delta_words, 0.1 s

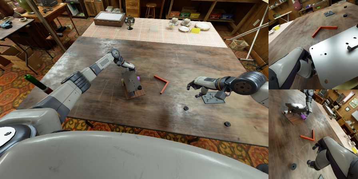R 343 467 285, 0 100 0, -53 0 85, 27, tips 15 18 124, 15 76 125, 6 43 74, -10 40 66, -22 39 59. L -26 600 523, 9 96 -28, -95 0 -31, 11, tips 15 -28 124, 16 -64 125, 6 -45 63, -11 -43 56, -22 -42 51. Base. Head 8 57. Camera 620, 0 84 54, 100 0 0

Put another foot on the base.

R right 0 open 1t500500500i500501500m500500500r500500500l500500500 L left 2 up 16 away 6 close 11t501486496i502514496m500501501r500500500l500500500 B500500500
